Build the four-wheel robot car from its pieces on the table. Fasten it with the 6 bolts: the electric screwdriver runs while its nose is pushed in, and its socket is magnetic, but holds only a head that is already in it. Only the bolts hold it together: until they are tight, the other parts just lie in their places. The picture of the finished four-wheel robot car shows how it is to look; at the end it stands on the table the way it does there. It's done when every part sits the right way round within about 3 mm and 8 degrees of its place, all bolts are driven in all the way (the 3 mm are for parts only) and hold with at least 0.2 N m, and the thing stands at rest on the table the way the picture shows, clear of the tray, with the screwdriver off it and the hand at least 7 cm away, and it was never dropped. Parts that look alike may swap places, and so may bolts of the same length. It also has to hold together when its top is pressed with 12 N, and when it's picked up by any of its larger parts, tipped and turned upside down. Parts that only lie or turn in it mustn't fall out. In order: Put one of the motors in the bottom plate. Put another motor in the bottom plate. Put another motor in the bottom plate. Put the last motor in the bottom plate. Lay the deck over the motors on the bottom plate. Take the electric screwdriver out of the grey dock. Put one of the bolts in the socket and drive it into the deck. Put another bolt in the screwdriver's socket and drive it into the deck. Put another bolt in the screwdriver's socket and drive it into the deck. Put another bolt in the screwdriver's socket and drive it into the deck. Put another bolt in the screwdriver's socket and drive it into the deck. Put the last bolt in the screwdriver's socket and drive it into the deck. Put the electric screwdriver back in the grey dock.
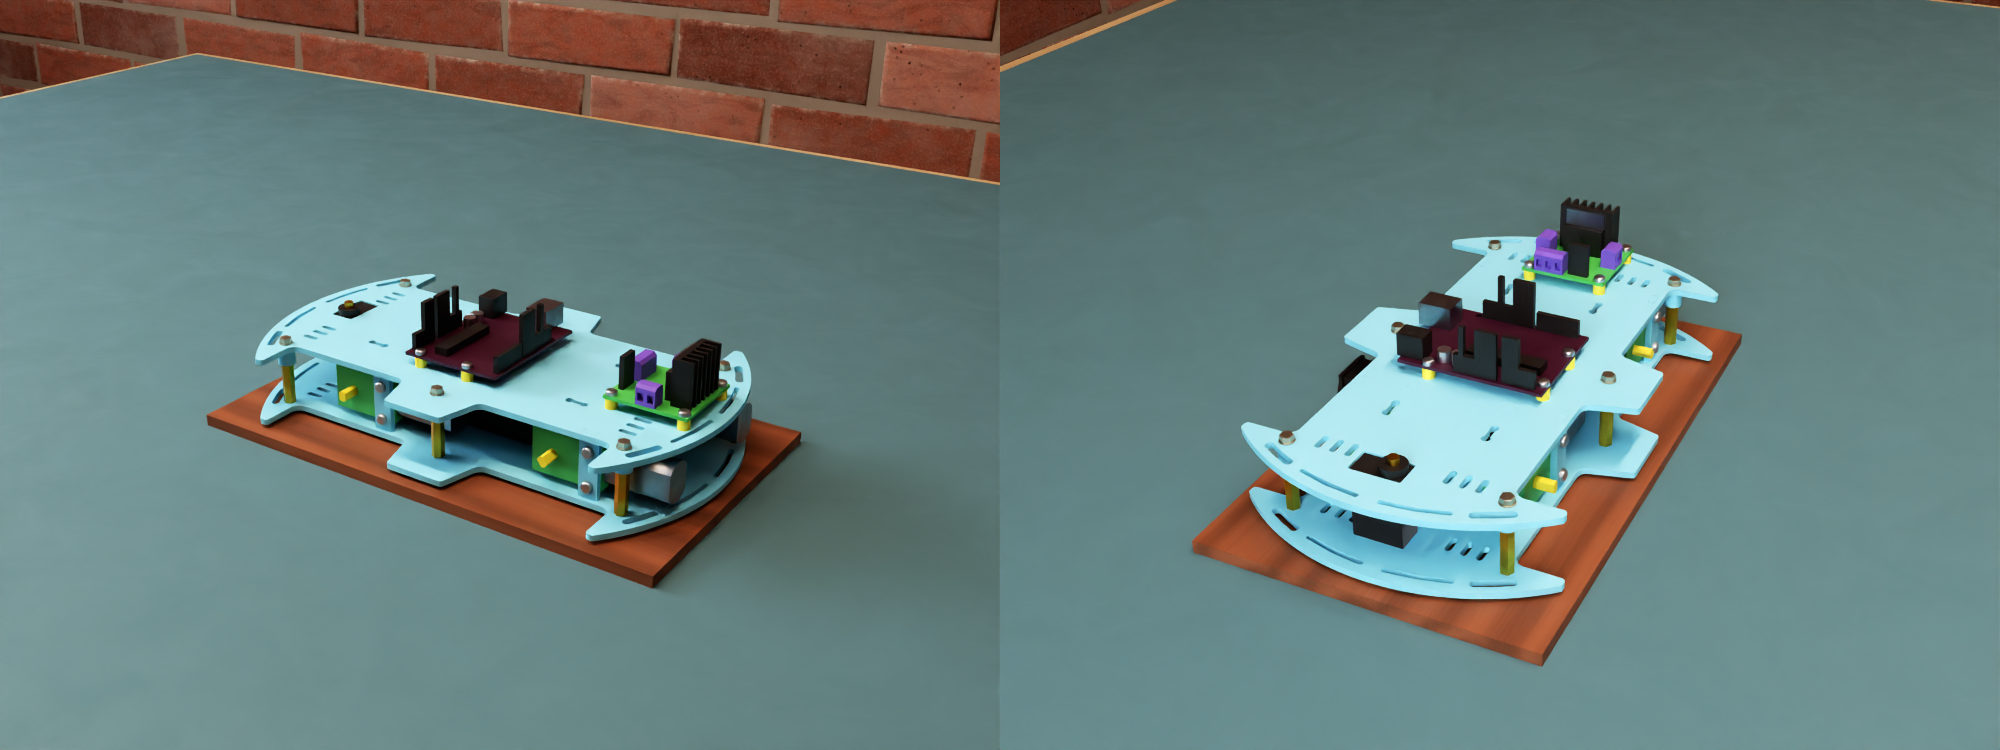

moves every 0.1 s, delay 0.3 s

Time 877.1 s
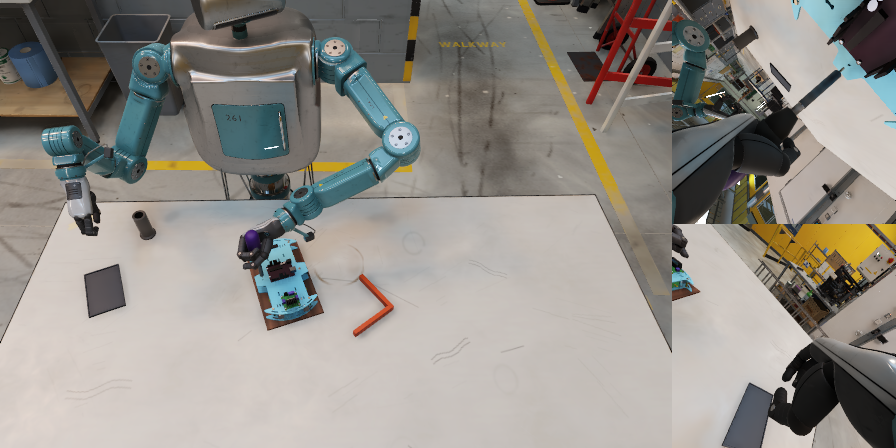C550 R348728439500600500520500402004t518533606i518561607m506543574e344736506 L443738416479516404596486477000t536438603i520465571m506466570e538697483

hold
L500501500i502489484
hold
hold
hold
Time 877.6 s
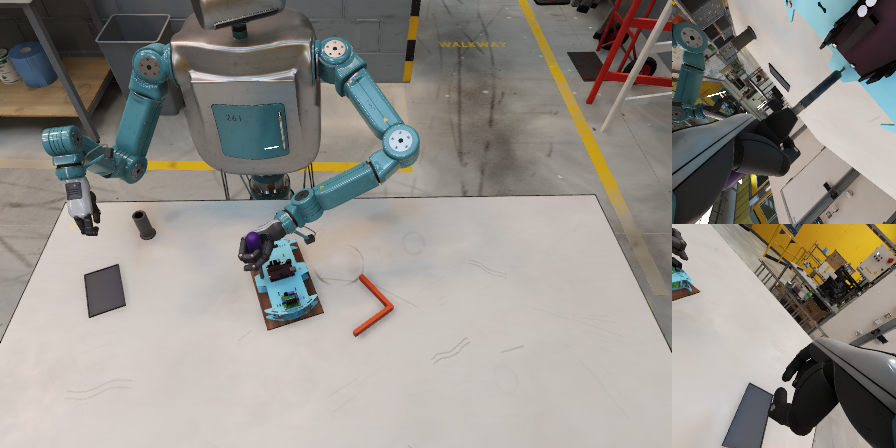C550 R348728439500600500520500402004t518533606i518561607m506543574e344736506 L444739416479514403596487477000t536438603i520465571m505466570e538700484

L500500499m500491487
L500500501
L499500502e499497498
L499500500
L500500497i501489484
L502500499
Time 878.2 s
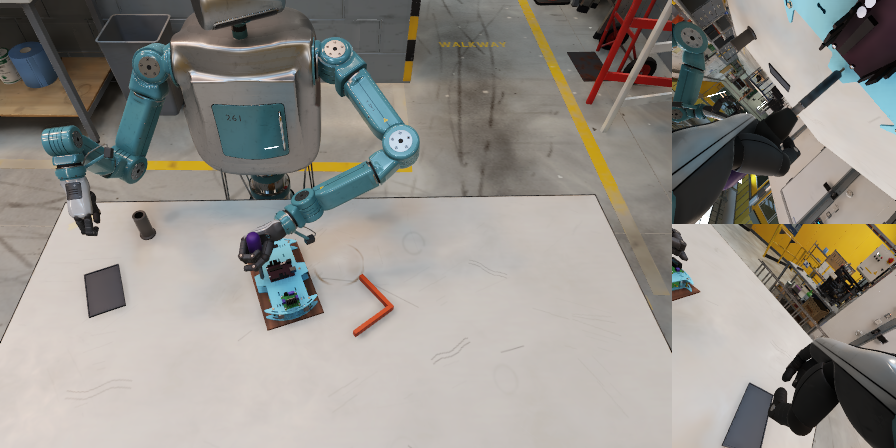C550 R348728439500600500520500402004t518533606i518561607m506543574e344736506 L444740417479514403596487477000t536438603i520465571m505466570e538700484

L503499502
L500499501m501491487
L497500499
L499500498
L503500499
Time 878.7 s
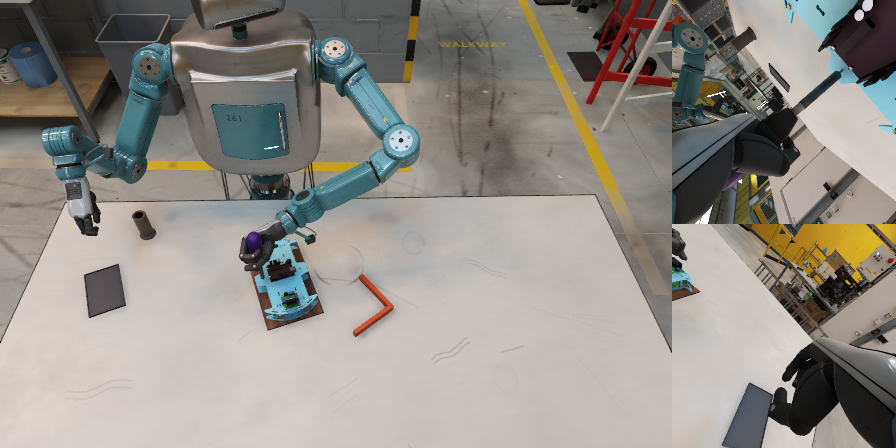C550 R348728439500600500520500402004t518533606i518561607m506543574e344736506 L444740417479514403596487477000t536438603i519465571m505466570e538700484

L502500500i502489484
L499501502
hold
L500501500
Lm500491487
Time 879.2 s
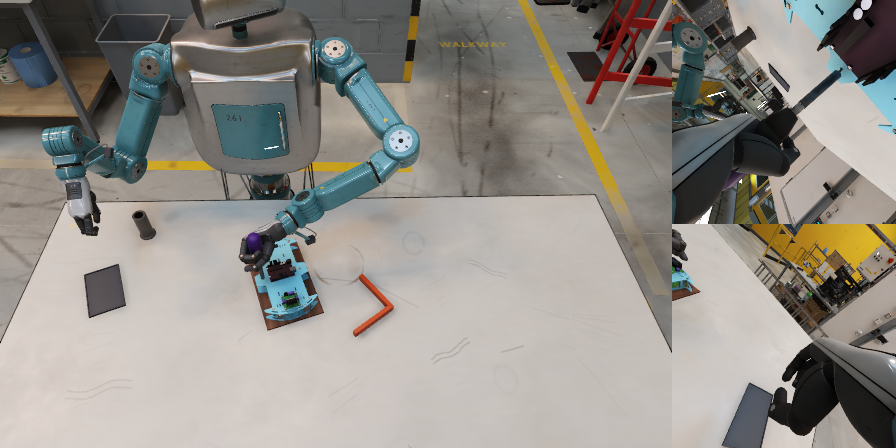C550 R348728440500600500520500402004t518533606i518561607m506543574e344736506 L444740416479514403596487477000t536438603i519465571m506466570e538700484

L500500500
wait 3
L500501500
L500503500
L500504500m499491487
L500505500
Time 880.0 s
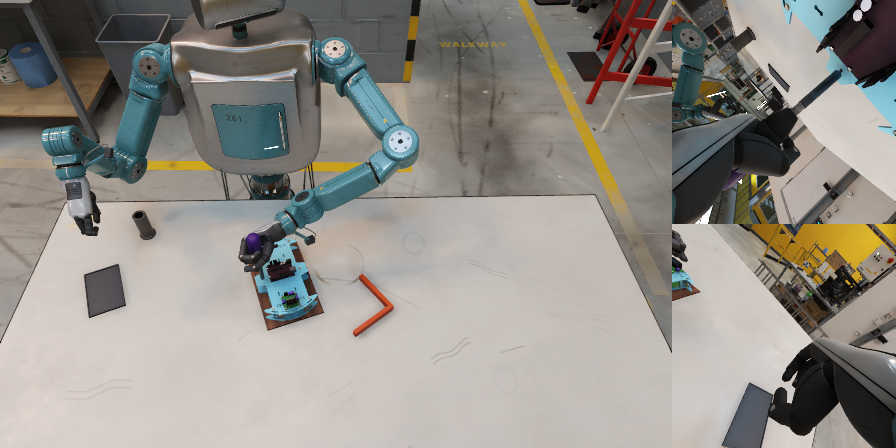C550 R348728439500600500520500402004t518533606i518561607m506543574e344736506 L444741417479514403596487477000t536438603i519465571m506466570e538701484

hold
L501504500
R500500500 L501504501
Lm501491487
L501504501
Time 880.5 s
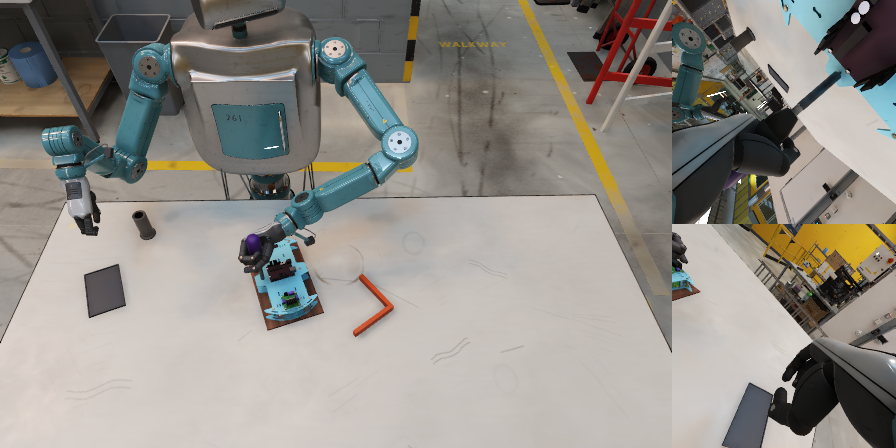C550 R348728440500600499520500402004t518533606i518561607m506543574e344736506 L443742416479515403596487477000t536438603i519465571m505466570e537701484

L501505500i503488484
hold
L500504501
L500504501
L500505501
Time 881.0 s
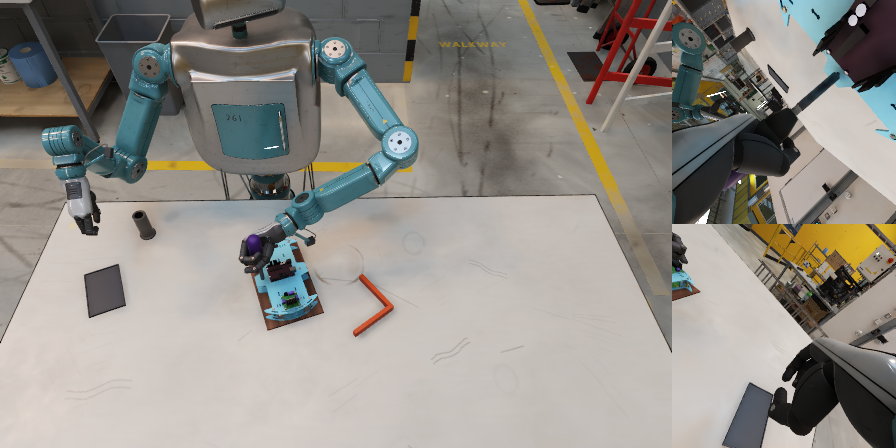C550 R348728440500600499520500402004t518533606i518561607m506543574e344736506 L444742416479515403596487477000t536438603i520465571m506466570e537701484

hold
hold
hold
hold
hold
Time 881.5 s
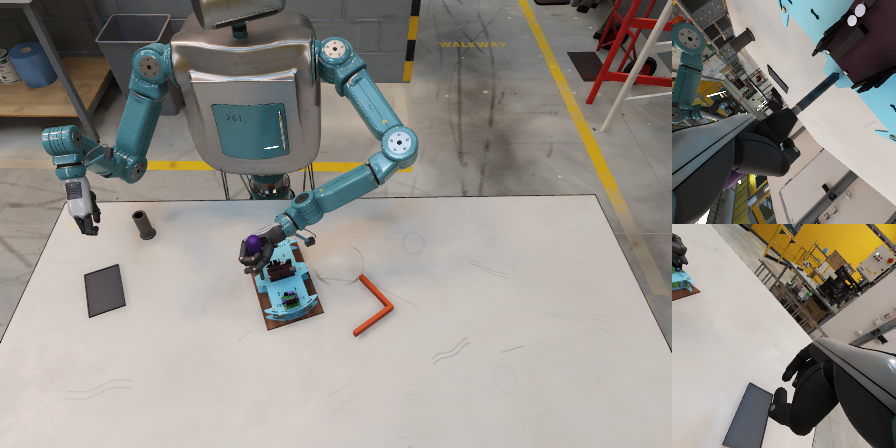C550 R348728440500600499520500402004t518533606i518561607m506543574e344736506 L444742416479515403596487477000t536438603i520465571m506466570e537702484

hold
L500505501i502488484
hold
hold
hold
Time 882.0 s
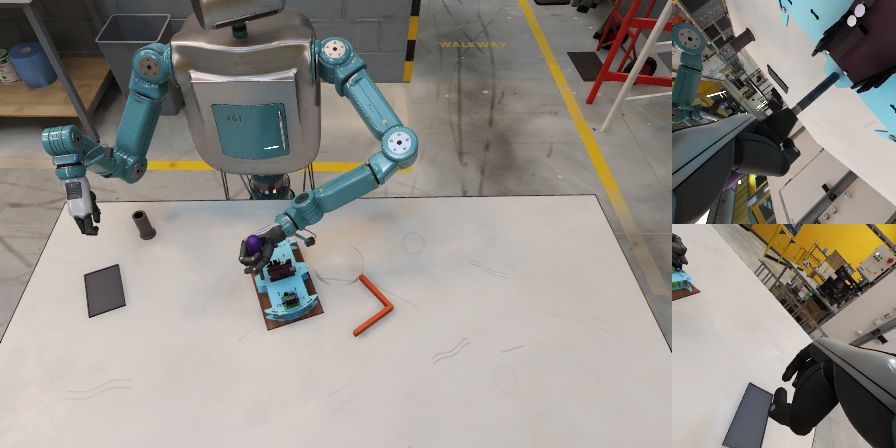C550 R348728440500600499520500402004t518533606i518561607m506543574e344736506 L444742416479515404596487477000t536438603i520465571m506466570e537702484

hold
L501505501
hold
hold
hold
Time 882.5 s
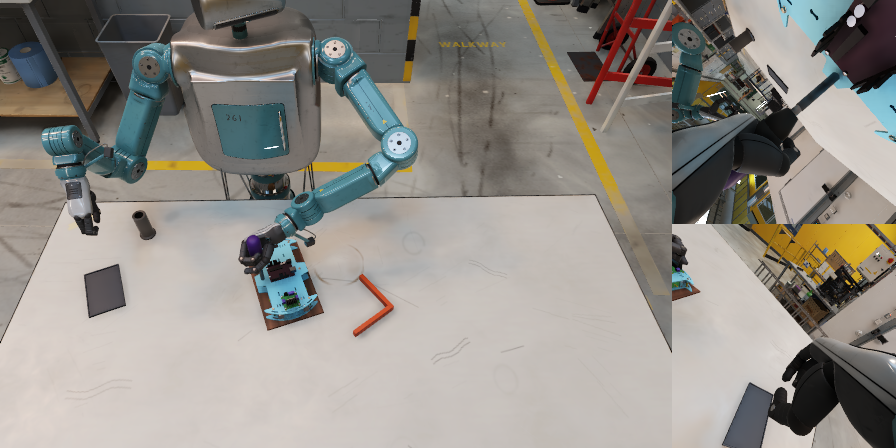C550 R348728440500600499520500402004t518533606i518561607m506543574e344736506 L443743416479515404596487477000t536438603i520465571m506466570e537702484

L500505501
hold
hold
L501505502
hold
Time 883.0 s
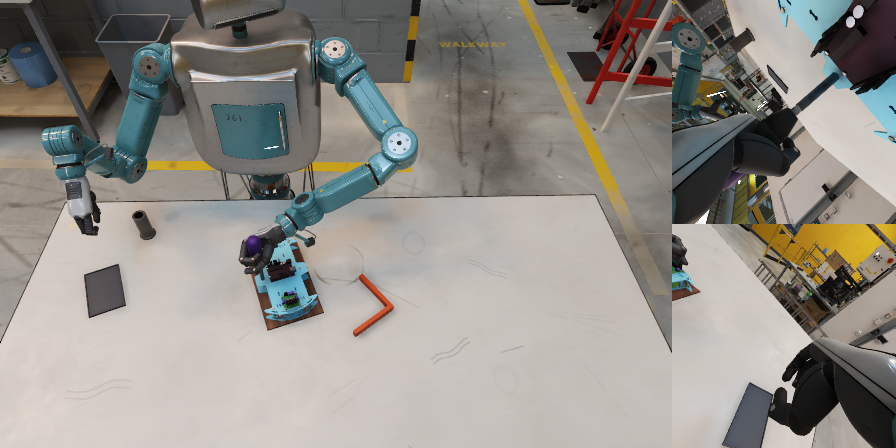C550 R348728440500600499520500402004t518533606i518561607m506543574e344736506 L443743416479515404596487477000t536438603i520465571m506466570e537702484

hold
L500505501m500490487
hold
L500506501
hold
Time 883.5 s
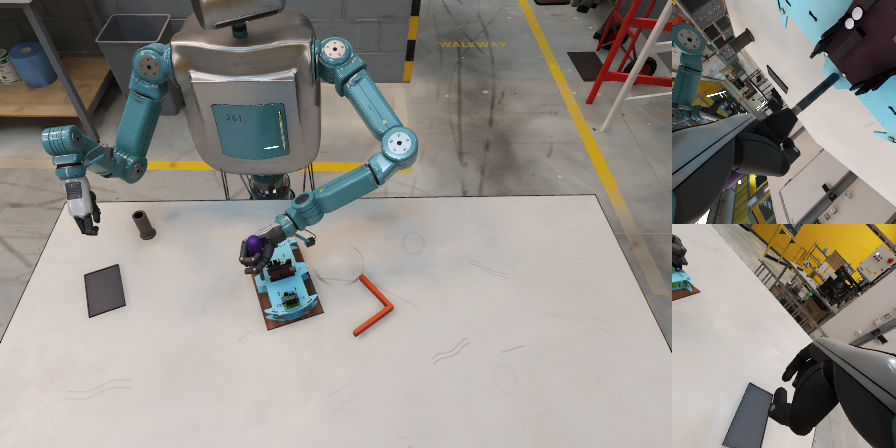C550 R348728440500600499520500402004t518533606i518561607m506543574e344736506 L444743416479515404596487477000t536438603i520465571m506466570e537702485

L501505501i502488485
hold
hold
hold
hold
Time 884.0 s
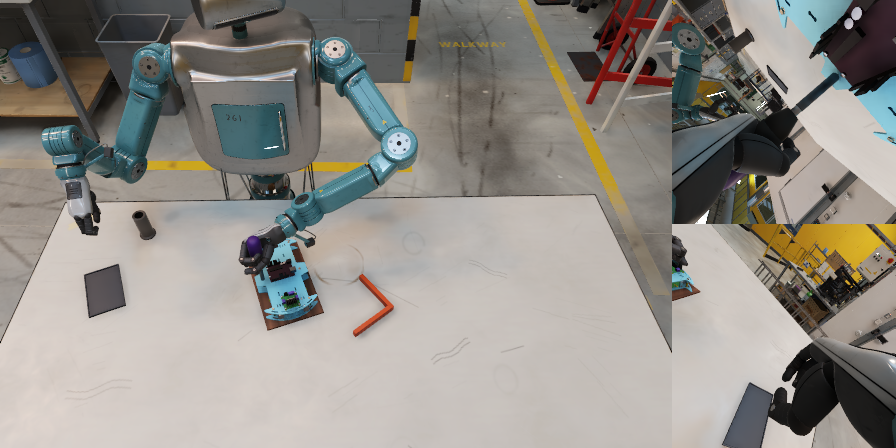C550 R348728440500600499520500402004t518533606i518561607m506543574e344736506 L444743416479515404596487477000t536438603i520465571m505466570e537702485

L500505501m500490487
hold
hold
hold
hold
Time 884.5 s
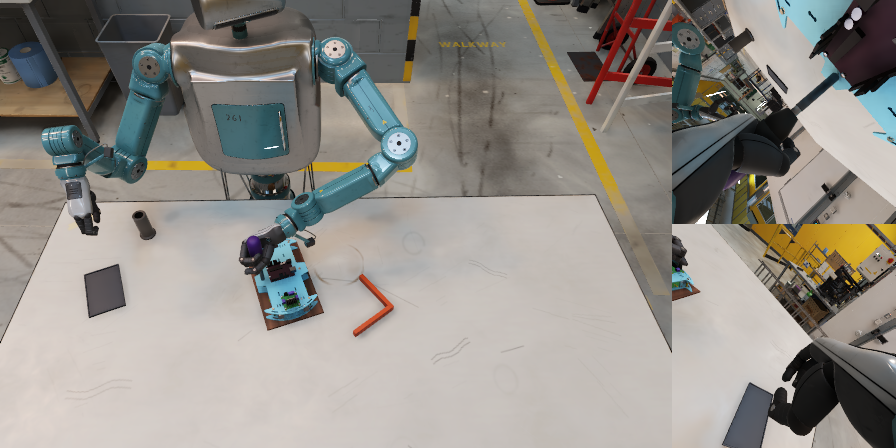C550 R348728440500600499520500402004t518533606i518561607m506543574e344736506 L444743416479515404596487477000t536438603i520465571m505466570e537702485

L501504501499499500500
L502503501499497500500
L502501501499496500500
L501500501499497500500
L501498501
L501495500
L501492500
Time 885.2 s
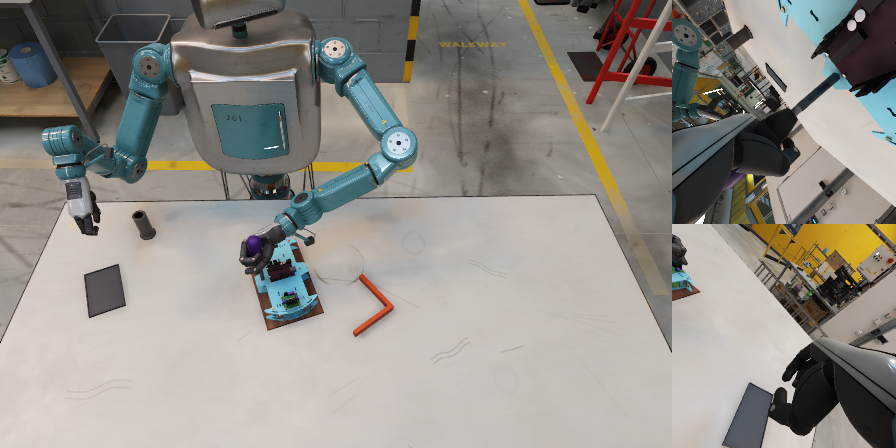C550 R348728440500600499520500402004t518533606i518561607m506543574e344736506 L444743416482515403597487480000t536438603i520465571m505466570e537702484

L500490500
L500493501
Li502489484
hold
hold
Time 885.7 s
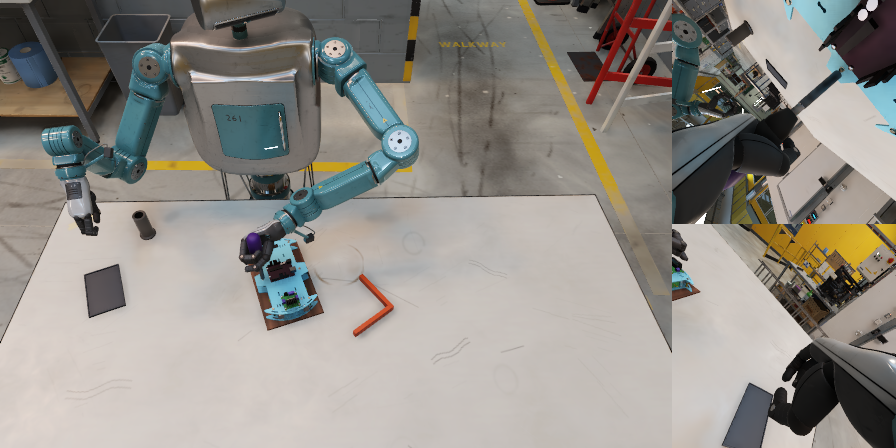C550 R348728440500600500520500402004t518533606i518561607m506543574e344736505 L444740416483514403597487481000t536438603i520465572m505466570e538700484

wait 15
Lm501490487
hold
hold
hold
Lm500490487
hold
hold
hold
hold
hold
hold
Lm499490487
hold
hold
hold
hold
hold
Lm500490487
hold
hold
hold
Lm501490487
hold
hold
hold
hold
hold
hold
hold
Li502489483m500490487
hold
hold
hold
hold
hold
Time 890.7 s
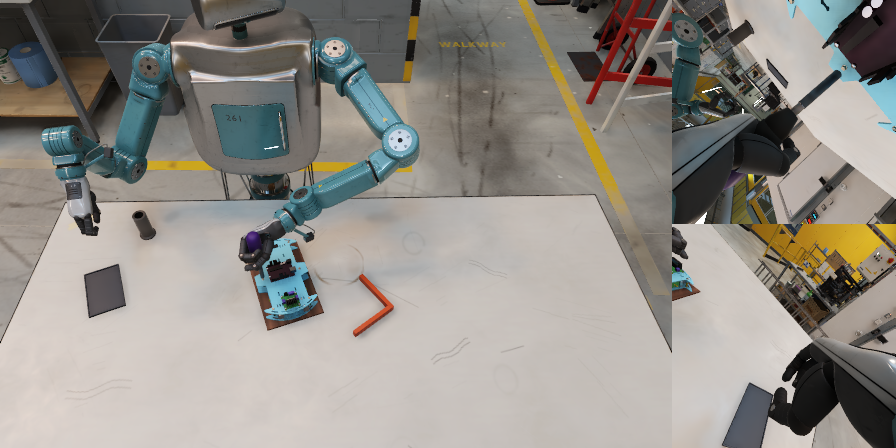C550 R348728440500600500520500402004t518533606i518561607m506543574e344736506 L444739416483514402597487481000t536438603i520465571m505466570e538699484

Lm499490487
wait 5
Lm500490487
Li502489484
hold
hold
L500498500m501490487
L500491500
L500482500
L500475501
L500472500
L499474500
L499479499
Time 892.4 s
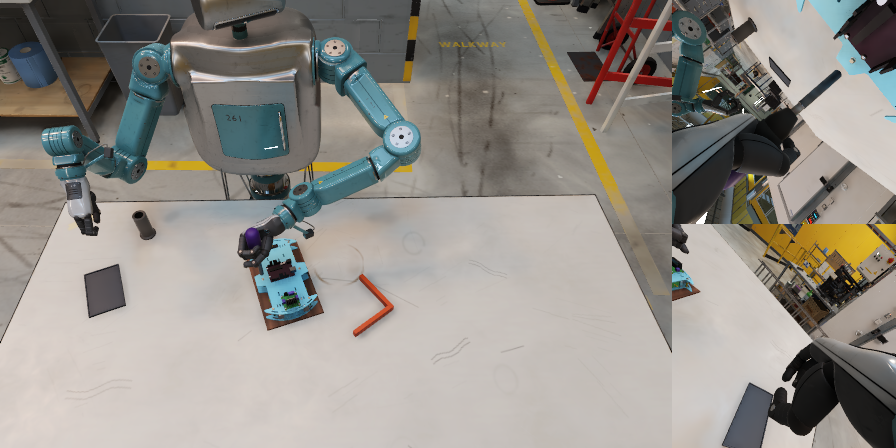C550 R348728440500600500520500402004t518533606i518561607m506543574e344736506 L444735416483514402597487481000t536438603i520465571m506466570e538696483

L500488499
L500495500
hold
Lm500491487
L500500500
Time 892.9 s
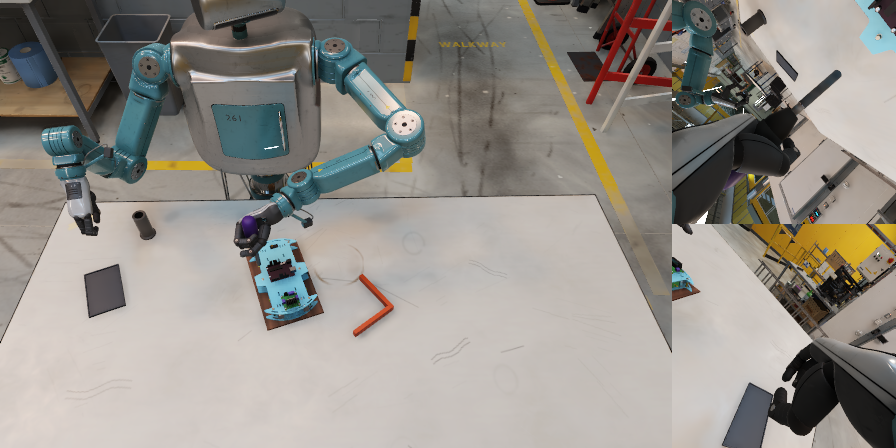C550 R348728440500600500520500402004t518533606i518561607m506543574e344736506 L444724416483514402597487481000t536438603i520465571m506466570e539687481

B498498498
B493490491
B485479481
Lm499490487 B476469471
B469461463
B465456458
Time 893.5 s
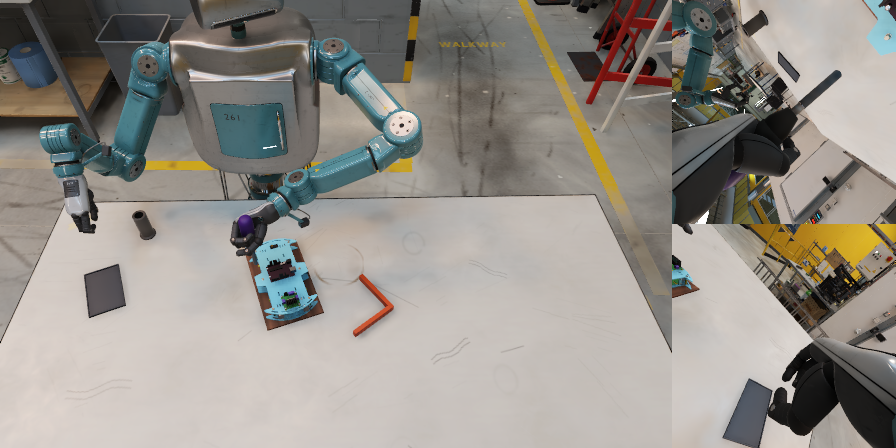C550 R344728443499600500518500402004t518533606i518561607m506543574e342736508 L439724418481514403597487479000t536438603i520465571m506466570e537687481

B463453456
B464454457
B467459461
Lm500491487 B473466468
B480475476
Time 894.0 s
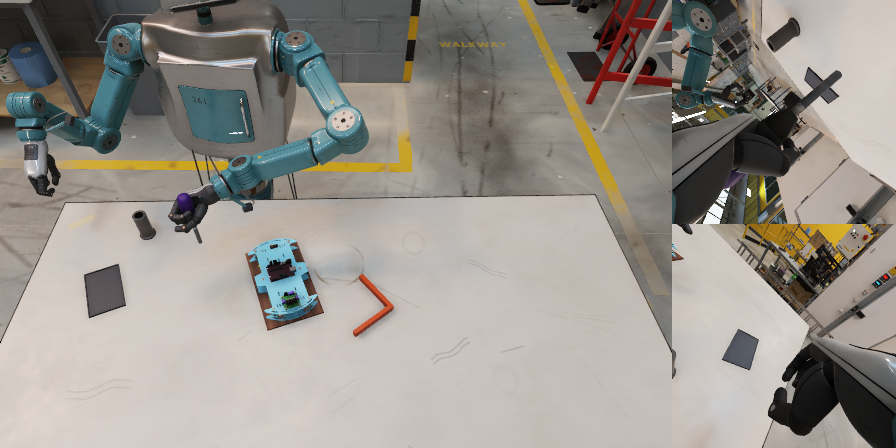C550 R309728472500600500505500400004t518533606i518561607m506543574e314736538 L400724435468514406593487467000t536438603i520465571m505466570e504687485

B489485486
Li502488484
Lm501491487
hold
hold
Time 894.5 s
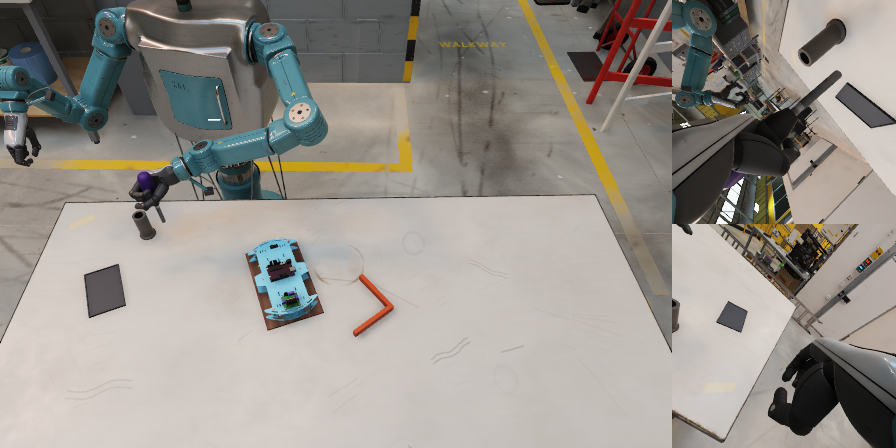C550 R282728501500600499494499400004t518533606i518561607m506543574e296736565 L369724453458514410589486457000t536438603i520465571m505466570e479687491

hold
hold
hold
hold
hold
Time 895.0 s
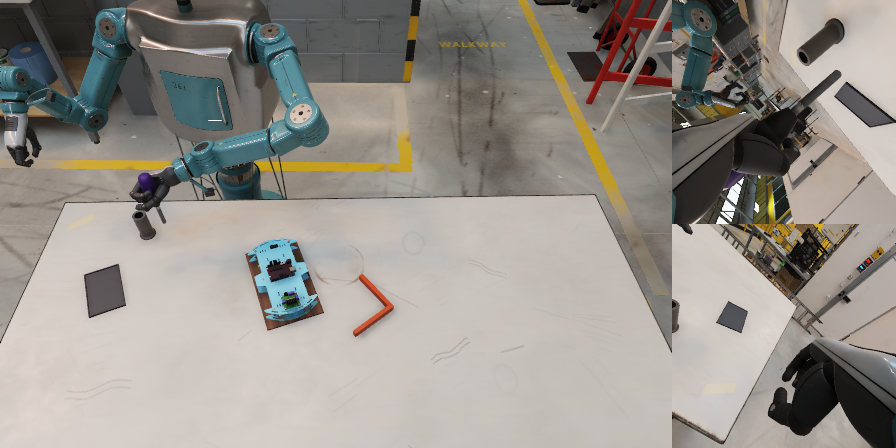C550 R283728500500600500494500400004t518533606i518561607m506543574e296736564 L370724452458514410589487457000t536438603i520465571m506466570e479687490

hold
Lm500491487
hold
L498499501
L491498505
L482497510501501500500
L473496516501502500500
L469495518
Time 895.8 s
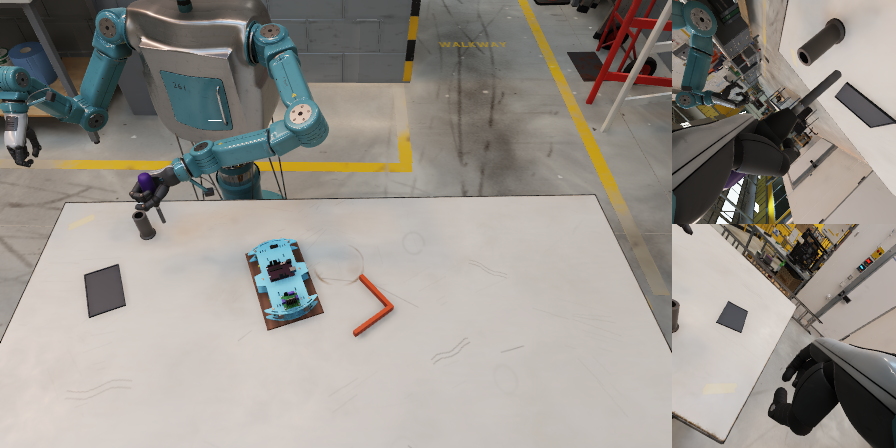C550 R283728500500600500494500400004t518533606i518561607m506543574e296736565 L369724453458514410589487457000t536438603i520465571m506466570e478687490

L466494520501502500500m499491487
L466495520501502500500e466496494
L470499517501502500500
L476505512
L487511506
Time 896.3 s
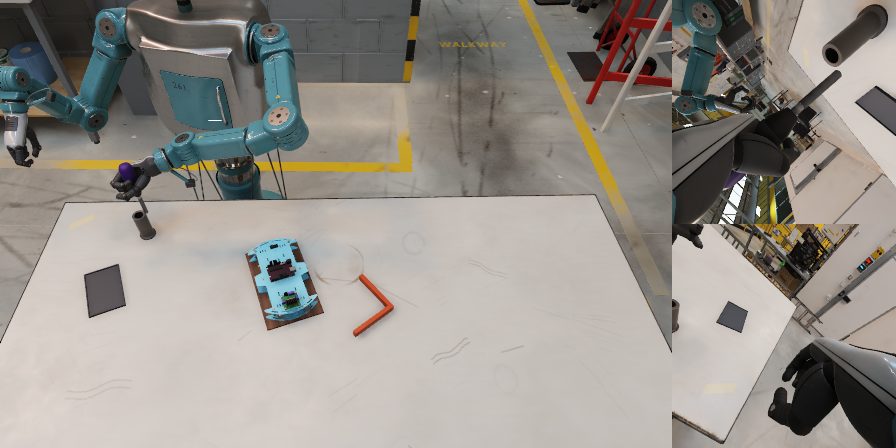C550 R283728500500600500494500400004t518533606i518561607m506543574e296736565 L356722460456514411588487454000t536438603i520465571m505466570e466687487

L497513502
L501508501500501500500m500491487
hold
L500500500
hold
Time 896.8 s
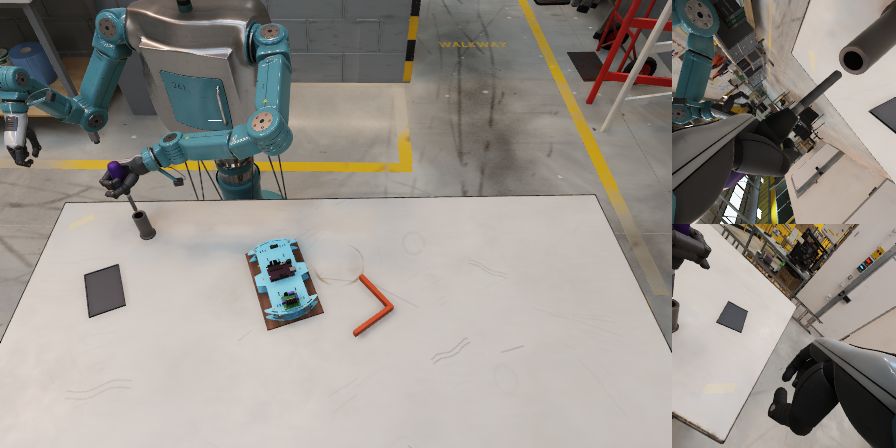C550 R283728500500600500494500400004t518533606i518561607m506543574e296736564 L345725465455515412587488453000t536438603i520465571m505466570e456690486

Lm501491487
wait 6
Li502488485
hold
Lm500491487
hold
hold
hold
hold
hold
Lm499491486
hold
hold
hold
hold
hold
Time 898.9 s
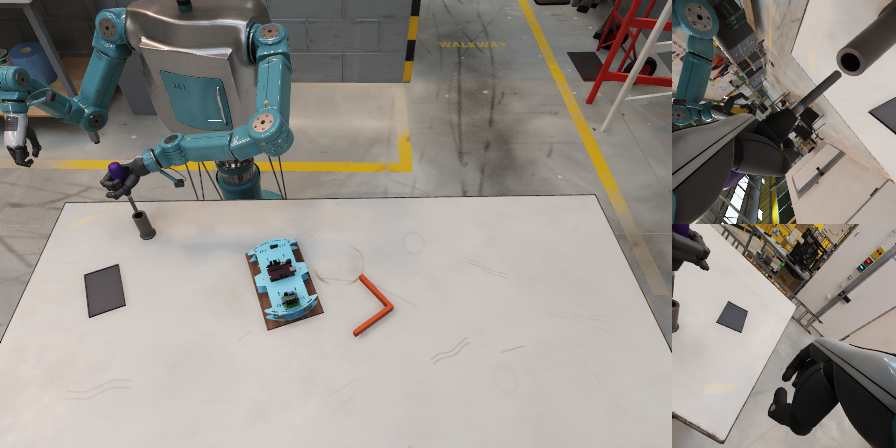C550 R283728500500600500494500400004t518533606i518561607m506543574e296736564 L345726465454514412587488452000t536438603i520465571m505466570e456691486

Li502489484
Lm500490487
hold
hold
Lm501490487
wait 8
Lm500491487
hold
hold
hold
hold
Lm499490487
hold
hold
hold
hold
hold
Lm500491487
hold
hold
hold
Lm501490487
hold
hold
hold
hold
hold
hold
hold
Lm500491487
hold
hold
hold
L500504500
L500514501e498508502
L500523501m499490487
L500528501
L501531501
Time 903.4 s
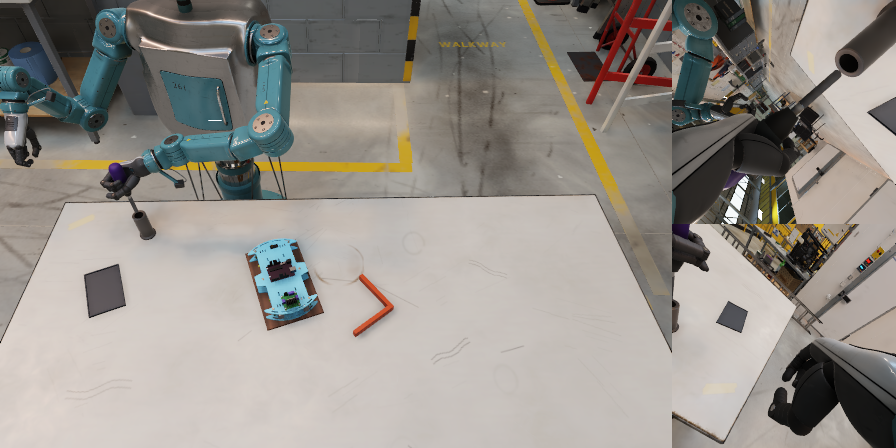C550 R283728500500600500494500400004t518533606i518561607m506543574e296736564 L345728465454514412587488452000t536438603i520465571m506466570e456692486

L500531501e498524508
L500529500
L500525500
L500518500
L500509501m500491487
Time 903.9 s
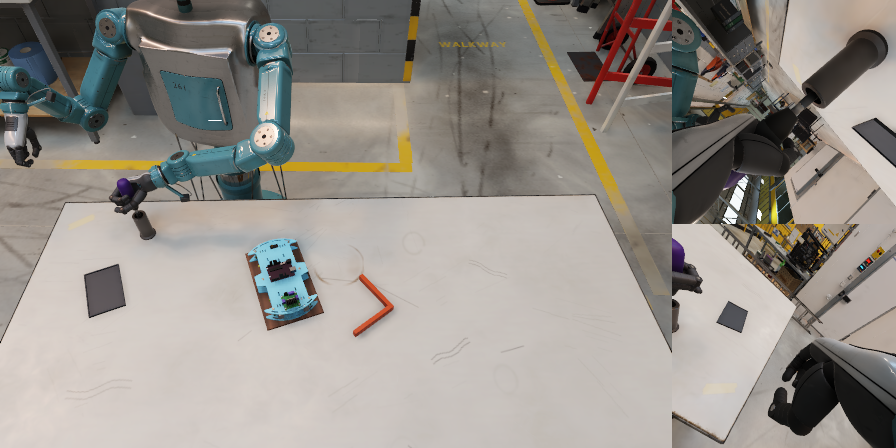C550 R283728500500600500494500400004t518533606i518561607m506543574e296736565 L345743465454514412587488452000t536438603i520465571m505466570e455703490

hold
L500499500
hold
Lm501490487
L500501500e499498499
L501503500
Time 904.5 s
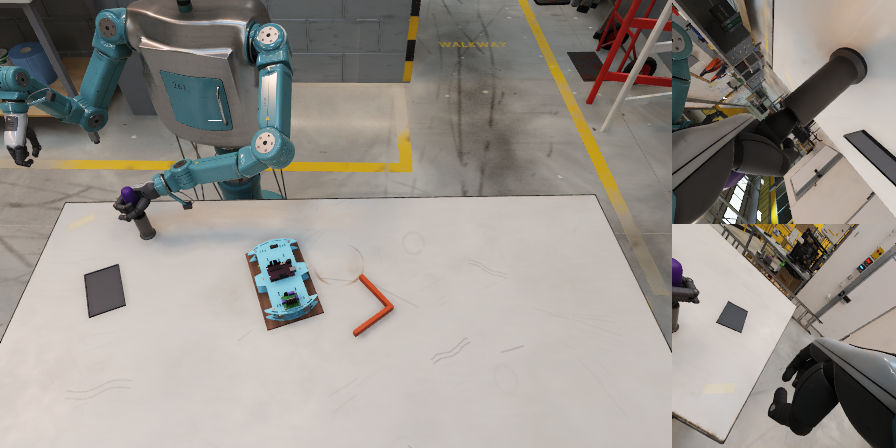C550 R283728500500600500494500400004t518533606i518561607m506543574e296736564 L345750465454514412587488452000t536438603i520465571m505466570e455710493

L501504500
L501504500
L500503500
L500502500
L500502501
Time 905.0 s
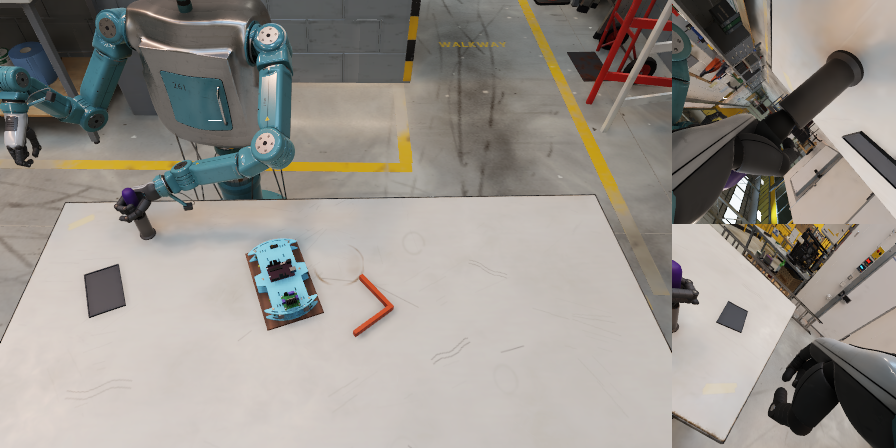C550 R283728500500600500494500400004t518533606i518561607m506543574e296736564 L346751465454514412587487452000t536438603i520465571m506466570e455710493

L500502501
L500499500m500491487
hold
hold
hold
hold
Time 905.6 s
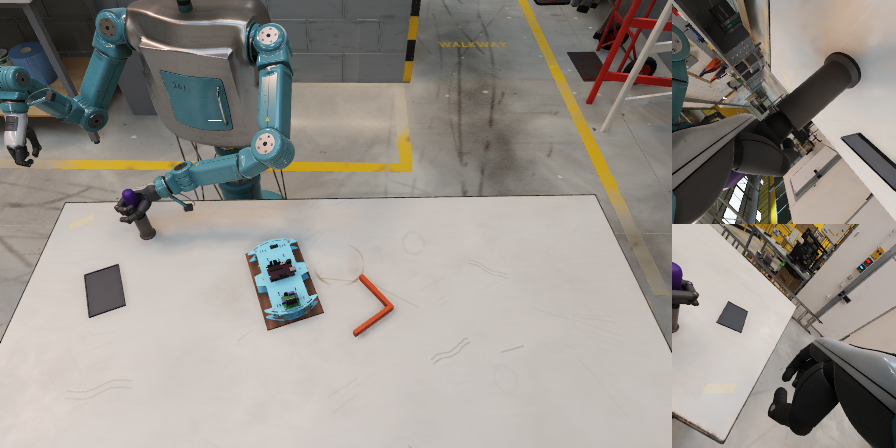C550 R283728500500600500494500400004t518533606i518561607m506543574e296736564 L345752465454514412587488452000t536438603i520465571m506466570e455711493

Li501489483
L500500500500500500500i500497496m500496496
Lt499499501i501498499
Lt499513512i501500520m500496508
L500500500t491540522i502478546m499481535
Lt485561519i504441551m499449550
Lt487556509i502435533m499441542
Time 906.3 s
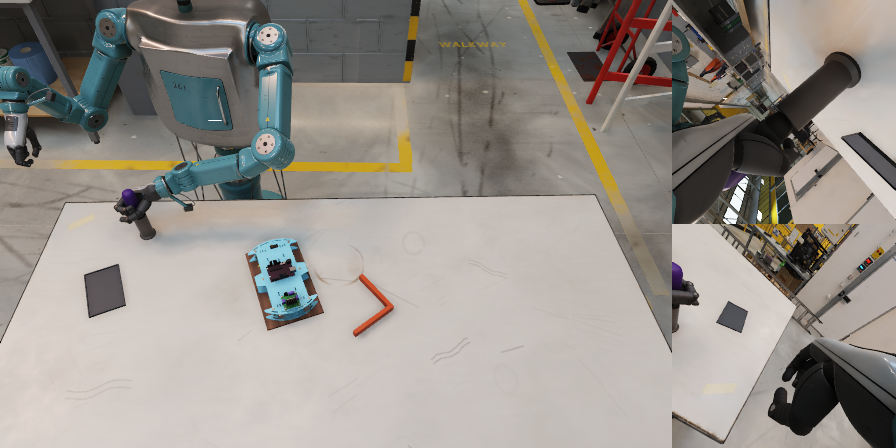C550 R283728500500600500494500400004t518533606i518561607m506543574e296736564 L345752465454514412587487452000t536438604i519465573m506465572e455711494

Lt488536499i500454506m499453518
Lt491519496i498482497
Li499492497m500485499
Lm500490500
L502500504t499502499
